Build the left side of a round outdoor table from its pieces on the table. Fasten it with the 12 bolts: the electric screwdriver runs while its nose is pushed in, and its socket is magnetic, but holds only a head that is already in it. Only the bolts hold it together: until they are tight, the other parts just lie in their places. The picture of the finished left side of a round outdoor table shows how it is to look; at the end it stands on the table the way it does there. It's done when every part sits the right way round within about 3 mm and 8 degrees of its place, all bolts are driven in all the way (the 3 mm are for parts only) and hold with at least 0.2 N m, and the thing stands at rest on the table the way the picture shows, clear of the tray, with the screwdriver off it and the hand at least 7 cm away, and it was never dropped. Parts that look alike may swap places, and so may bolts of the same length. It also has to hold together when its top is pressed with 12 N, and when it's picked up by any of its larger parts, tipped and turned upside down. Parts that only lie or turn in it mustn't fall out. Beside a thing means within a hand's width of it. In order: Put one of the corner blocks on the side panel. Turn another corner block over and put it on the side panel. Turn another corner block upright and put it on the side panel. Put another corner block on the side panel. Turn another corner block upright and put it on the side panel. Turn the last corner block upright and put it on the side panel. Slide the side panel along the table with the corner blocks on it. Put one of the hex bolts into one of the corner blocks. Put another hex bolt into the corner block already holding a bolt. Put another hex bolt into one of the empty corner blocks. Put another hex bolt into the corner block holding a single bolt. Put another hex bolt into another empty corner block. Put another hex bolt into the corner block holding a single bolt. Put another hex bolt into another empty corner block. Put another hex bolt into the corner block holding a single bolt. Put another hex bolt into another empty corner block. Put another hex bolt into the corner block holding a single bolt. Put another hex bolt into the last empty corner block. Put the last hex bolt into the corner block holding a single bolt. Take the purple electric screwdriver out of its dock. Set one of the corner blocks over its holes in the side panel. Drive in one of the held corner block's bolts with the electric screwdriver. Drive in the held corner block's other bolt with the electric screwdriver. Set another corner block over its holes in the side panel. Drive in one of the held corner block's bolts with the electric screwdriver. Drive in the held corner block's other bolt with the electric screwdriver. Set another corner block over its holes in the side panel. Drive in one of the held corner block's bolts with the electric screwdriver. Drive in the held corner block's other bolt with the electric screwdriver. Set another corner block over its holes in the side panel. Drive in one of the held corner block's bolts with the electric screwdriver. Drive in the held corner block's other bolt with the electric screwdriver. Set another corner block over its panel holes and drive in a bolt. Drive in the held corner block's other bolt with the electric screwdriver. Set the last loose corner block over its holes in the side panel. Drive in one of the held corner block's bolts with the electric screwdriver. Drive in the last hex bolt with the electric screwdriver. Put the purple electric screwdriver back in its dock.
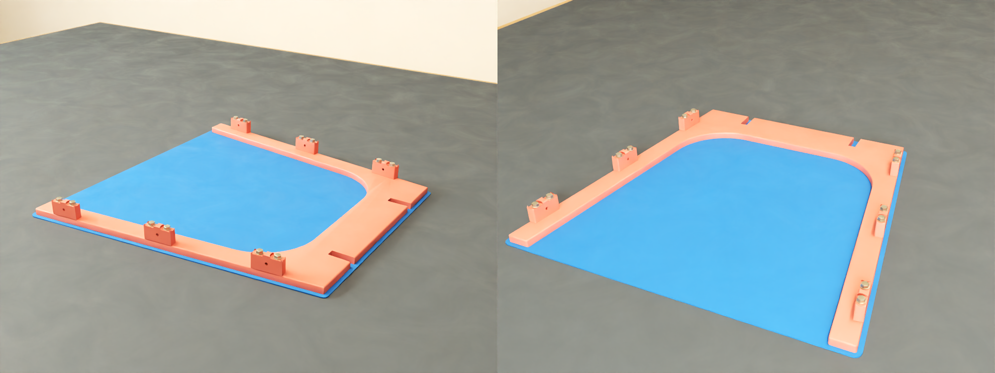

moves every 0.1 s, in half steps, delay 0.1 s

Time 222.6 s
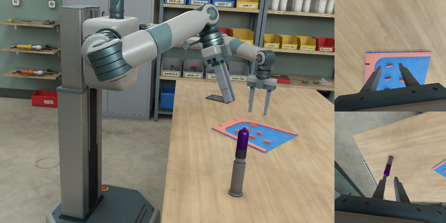C518 R551579524536591478541506591027e460546494 L616636672500600500589500455062e567563742

L508492641500418500500
L508492641500420500500
L508492641500420500500
L509490637500420500500
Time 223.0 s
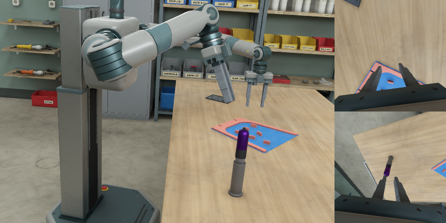C518 R551579524536591478541506591027e460546494 L617635694500600500600500501062e561563759

L509488637500418500500e460490574
L509488637500418500500
L509488637500418500500
L507490636500420500500
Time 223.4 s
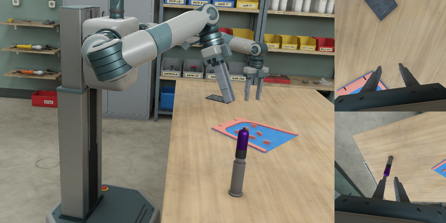C518 R551579524536591478541506591027e460546495 L619634717500600499588500547062e553562773

L507492636500420500500
L507492636502420501500
L507490636502420501500
L506490626502426501500
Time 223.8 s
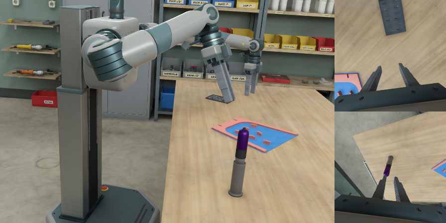C518 R551579524536590478541506591027e460546495 L621633740500600499558501582062e546561783

L503490613500434500500
L503492588501448498500
L502494563502462499500
L501494535
